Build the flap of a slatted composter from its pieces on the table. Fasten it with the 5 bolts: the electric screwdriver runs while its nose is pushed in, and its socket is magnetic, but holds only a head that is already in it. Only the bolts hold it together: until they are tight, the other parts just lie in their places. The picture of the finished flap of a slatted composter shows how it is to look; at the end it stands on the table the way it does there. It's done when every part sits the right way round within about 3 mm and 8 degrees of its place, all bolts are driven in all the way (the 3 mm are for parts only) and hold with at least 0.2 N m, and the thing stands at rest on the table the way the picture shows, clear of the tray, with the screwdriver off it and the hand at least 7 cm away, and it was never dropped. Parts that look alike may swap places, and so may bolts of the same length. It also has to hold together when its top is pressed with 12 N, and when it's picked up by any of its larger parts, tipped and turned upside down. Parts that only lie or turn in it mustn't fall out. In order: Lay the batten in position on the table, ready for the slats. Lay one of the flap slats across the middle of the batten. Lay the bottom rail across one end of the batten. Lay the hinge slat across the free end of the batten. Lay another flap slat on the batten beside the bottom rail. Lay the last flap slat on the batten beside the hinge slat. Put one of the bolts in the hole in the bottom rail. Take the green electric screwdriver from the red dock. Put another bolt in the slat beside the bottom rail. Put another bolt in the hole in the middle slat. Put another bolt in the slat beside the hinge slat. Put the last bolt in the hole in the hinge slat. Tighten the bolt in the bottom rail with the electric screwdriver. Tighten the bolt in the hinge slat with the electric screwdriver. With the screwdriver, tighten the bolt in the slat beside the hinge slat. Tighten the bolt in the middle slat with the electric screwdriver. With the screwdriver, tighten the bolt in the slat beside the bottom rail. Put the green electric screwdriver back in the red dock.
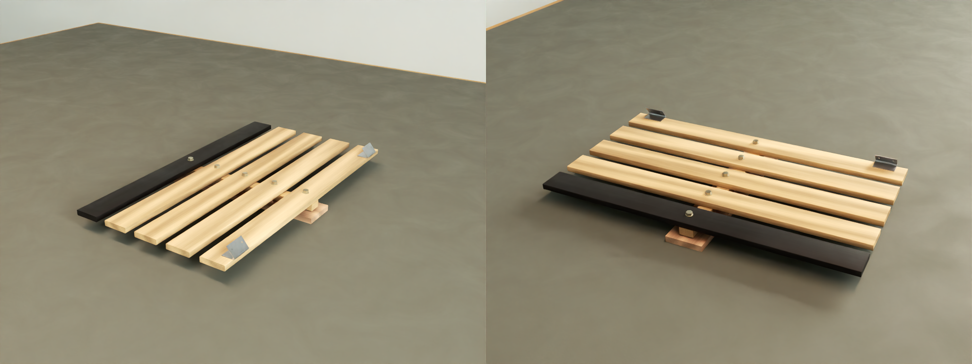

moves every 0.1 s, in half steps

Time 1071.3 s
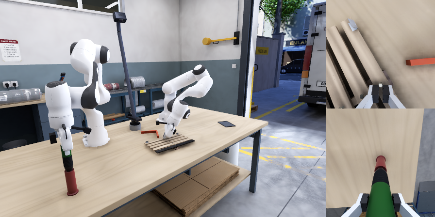C514 R395592438499600501555501416037e394485543 L498635575451587498496500600007e583533656

hold
hold
hold
hold
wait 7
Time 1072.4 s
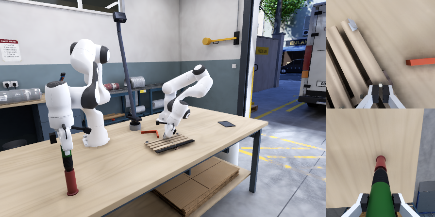C514 R395592438499600501555501416037e394485543 L498635575451587498496500600007e583533656

hold
hold
hold
hold
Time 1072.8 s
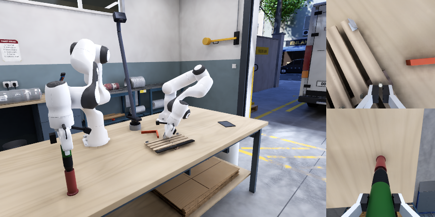C514 R395592438499600501555501416037e394485543 L498635575451587498496500600007e583533656

hold
hold
hold
hold
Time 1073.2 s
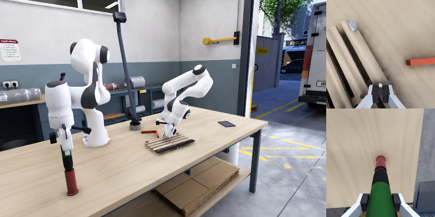C514 R395592438499600501555501416037e394485543 L498635575451587498496500600007e583533656

hold
hold
hold
hold
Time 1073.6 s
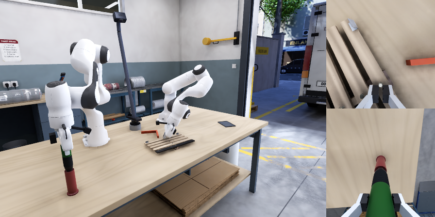C514 R395592438499600501555501416037e394485543 L498635575451587498496500600007e583533656

hold
hold
hold
hold
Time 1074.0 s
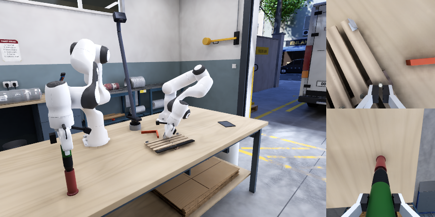C514 R395592438499600501555501416037e394485543 L498635575451587498496500600007e583533656

hold
hold
hold
hold
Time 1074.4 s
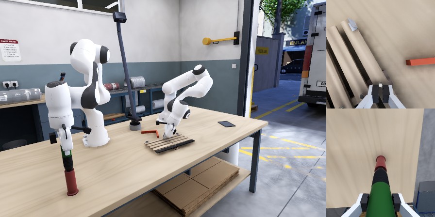C514 R395592438499600501555501416037e394485543 L498635575451587498496500600007e583533656

hold
hold
hold
hold
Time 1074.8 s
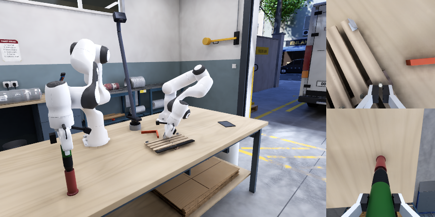C514 R395592438499600501555501416037e394485543 L498635575451587498496500600007e583533656

hold
hold
hold
hold
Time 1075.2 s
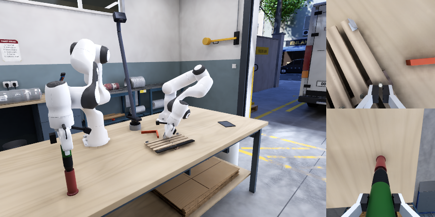C514 R395592438499600501555501416037e394485543 L498635575451587498496500600007e583533656

hold
hold
hold
hold
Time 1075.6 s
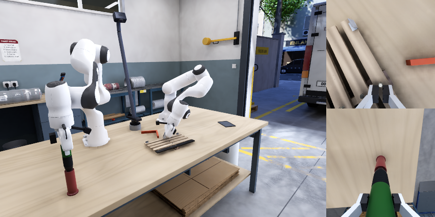C514 R395592438499600501555501416037e394485543 L498635575451587498496500600007e583533656

hold
hold
hold
hold
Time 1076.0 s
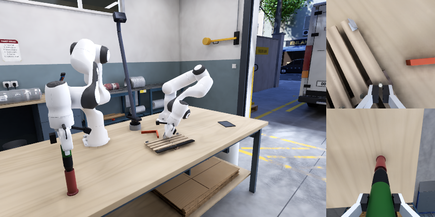C514 R395592438499600501555501416037e394485543 L498635575451587498496500600007e583533656

hold
hold
hold
hold
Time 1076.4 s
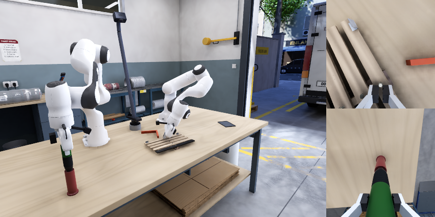C514 R395592438499600501555501416037e394485543 L498635575451587498496500600007e583533656

hold
hold
hold
hold
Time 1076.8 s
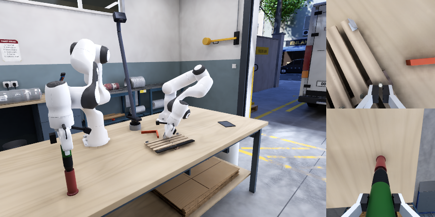C514 R395592438499600501555501416037e394485543 L498635575451587498496500600007e583533656

hold
hold
hold
hold
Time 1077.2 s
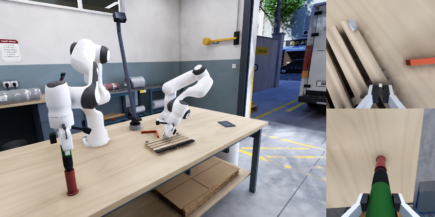C514 R395592438499600501555501416037e394485543 L498635575451587498496500600007e583533656

L500500500500500500514
L500500500500500500509
hold
hold
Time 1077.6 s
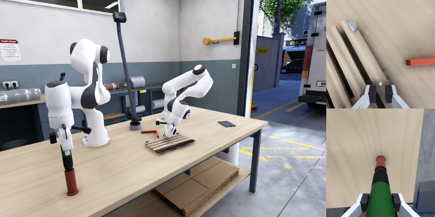C514 R395592438499600501555501416037e394485543 L498635575451587498496500600016e583533656

R501498498
R501484498 L503490499
R501464498 L506478499
R501432498 L515464495500498500500
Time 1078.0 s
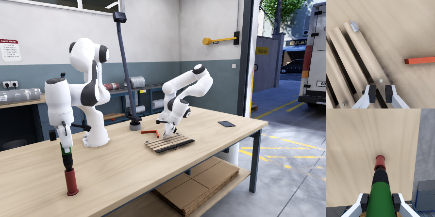C514 R395588438499600500555500416037e392485545 L499632575451587498496500600016e584532657

R500410500 L524456491501496498500
R498390499 L550458484502488497500e507478537
R497384498 L573464477501480494500
R502384501 L593480471501474494500
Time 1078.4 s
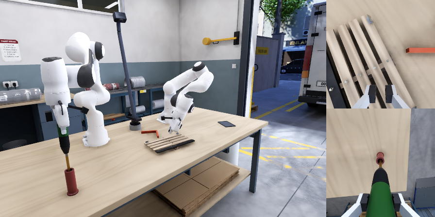C514 R395566438499600500555500416037e384481552 L511624571454589494486499599016e585527664

R509394508 L601492466501472494500
R535420527 L605504464503472495500
R563450546 L603506463503472492500e504500512
R581482562 L599510462501472494500
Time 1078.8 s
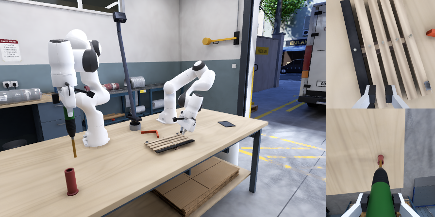C514 R403552445499600499554500416037e377479559 L532624564460591487466498594016e585525669

R583500571 L598514464501472494500
R582510572 L595520465500472496500
R585508572 L589526466499474494500
R586508574 L567538476499480494500
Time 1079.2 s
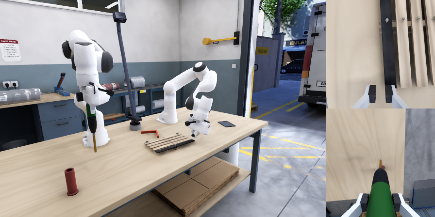C514 R421554460499600499554500416037e371478566 L551629557466592480449499586016e586527668

R586508577 L540548485499490497500
R584512578 L518548494
R582512577 L507538497
R581512574 L497520501
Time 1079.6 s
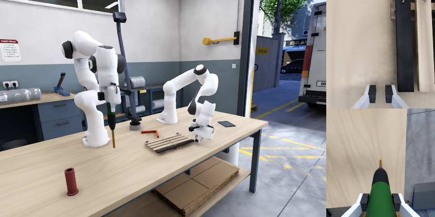C514 R438557476499600499554500416037e369477570 L555637555466592479446499584016e587532665

R583514571 L496508507
R584516569 L497500508
R584518569 L497500505
R582516569 L498502503
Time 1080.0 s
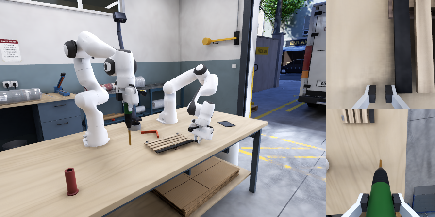C514 R456561490499600499554500416037e372477571 L554638556467592479446500584016e587532665

R576514571
R578508572
R582506572
R584510573
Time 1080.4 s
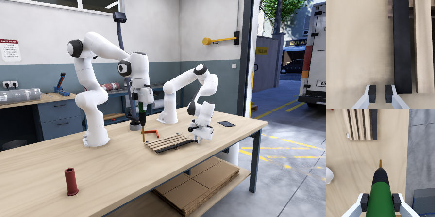C514 R472563505499600499554500416037e377477571 L554638557467592479446500584016e587532665

R582516572
R582518572
R583516571
R584514569
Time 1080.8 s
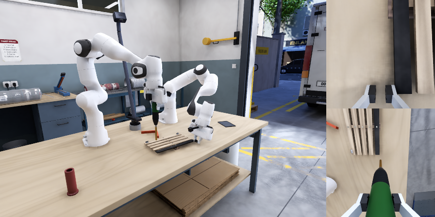C514 R489567520499600499554500416037e386477570 L554638557467592479446500584016e587532665

R583510568
R583510568
R583512568
R583518568
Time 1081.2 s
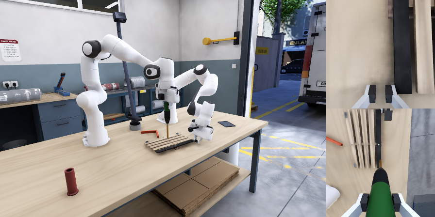C514 R507570534499600499554500416037e397480569 L554638557467592479446500584016e587532665

R579524566
R563538553
R543552536
R523552516e536514503
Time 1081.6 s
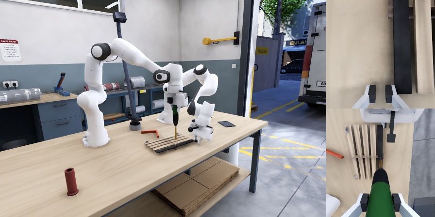C514 R519579544499600499555500416037e409484569 L554638557467592479446500584016e587532665

R510540504
R501520498
R501508498
hold
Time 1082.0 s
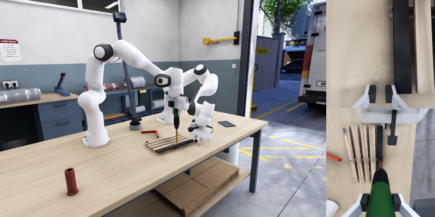C514 R520584544500600499555500416037e412485569 L554638557467592479446500584016e587532665

R500502500
hold
hold
hold
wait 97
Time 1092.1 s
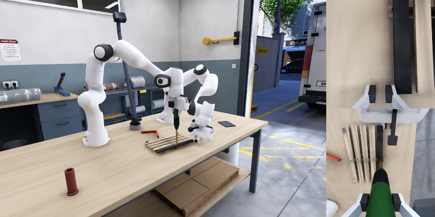C514 R519584544500600499555500416037e413485569 L554638557467592479446500584016e587532665

R493500500
R484504499
R487506499
R496506500
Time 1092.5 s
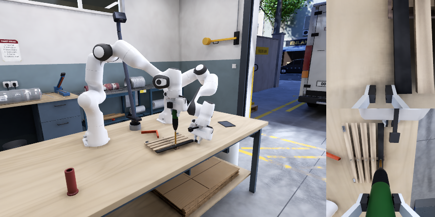C514 R517585544500600499555499416037e411485569 L554638557467592479446500584016e587532665

R500504500
R502502501
R502500501
R502500501
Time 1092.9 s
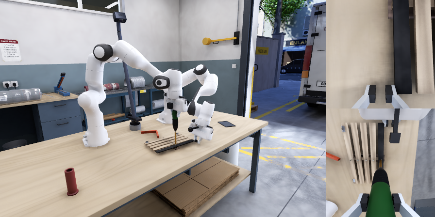C514 R518586544500600499555500416037e412485569 L554638557467592479446500584016e587532665

R501500498
R501500498
R501500498
hold
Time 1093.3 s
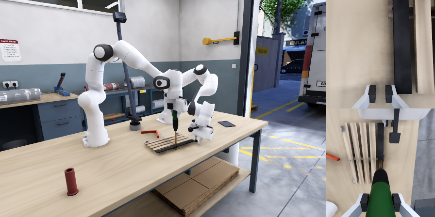C514 R518587544500600499555500416037e412485569 L554638557467592479446500584016e587532665

R501500498
R502500501
R500500500
R500500500
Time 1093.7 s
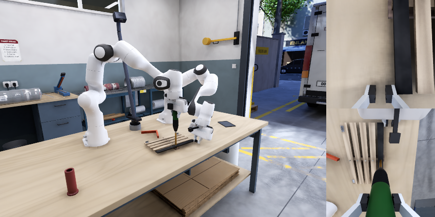C514 R518587544500600499555500416037e413485569 L554638557467592479446500584016e587532665

R500502500
R500504500
R500508500
R500510500
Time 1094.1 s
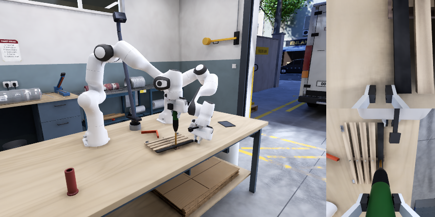C514 R518588544500600499555500416037e413485569 L554638557467592479446500584016e587532665

R500510500
R499510502
hold
hold
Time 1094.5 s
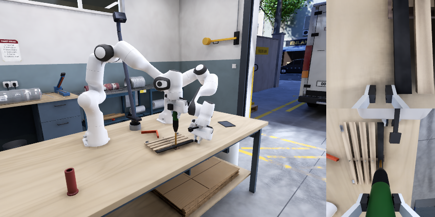C514 R518588544499600499555500416037e413486569 L554638557467592479446500584016e587532665

R498508499
hold
hold
R499508502
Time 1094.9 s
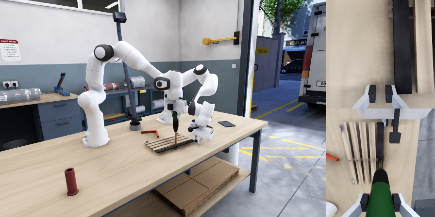C514 R518588544500600499555500416037e413486569 L554638557467592479446500584016e587532665

hold
hold
hold
hold
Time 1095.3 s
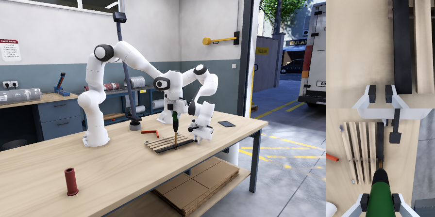C514 R518588544500600499555500416037e413486569 L554638557467592479446500584016e587532665

hold
hold
hold
hold
